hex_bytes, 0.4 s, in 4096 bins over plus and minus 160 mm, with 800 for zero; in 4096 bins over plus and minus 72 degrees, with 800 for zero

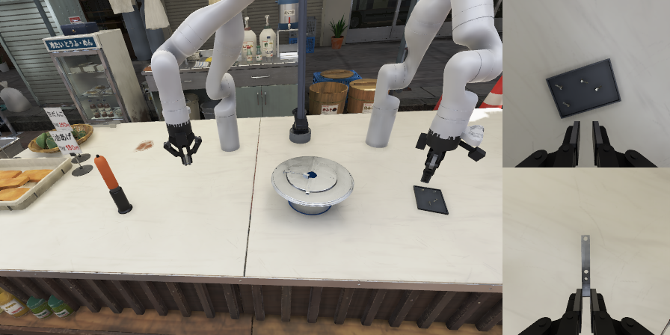R -261 444 710, -4 100 1, 96 3 28, 9. L 501 480 589, 0 100 0, -64 0 -77, 14. Camera 574, -4 58 82, 100 8 0

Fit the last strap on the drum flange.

5CFBBD70B7FD808703FFF800800800800800800D48
